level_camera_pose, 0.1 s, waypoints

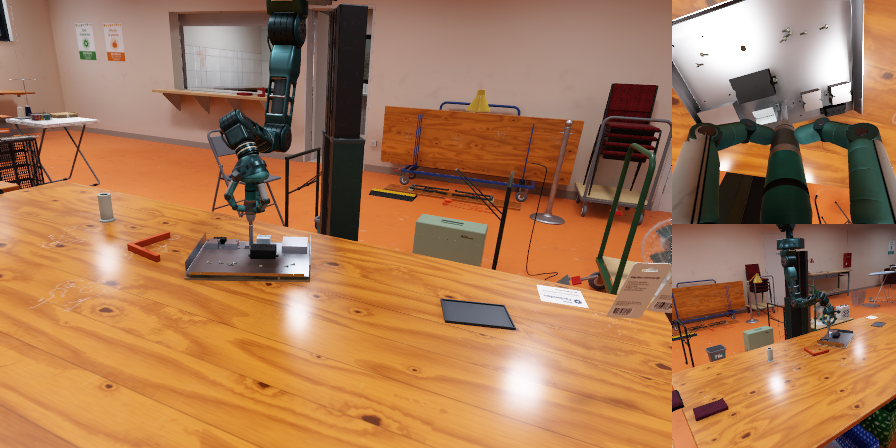R -220 371 1110, -1 100 0, -74 -1 67, 24, tips 0 -20 136, 19 11 136, -17 10 136. Base. Camera 494, 2 34 94, 100 -5 0
R445593527499600500426499567024t500500500i500500500m500500500 B500500500

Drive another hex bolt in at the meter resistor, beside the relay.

R445593527500600499425501567010t500516488i485483486m512484488
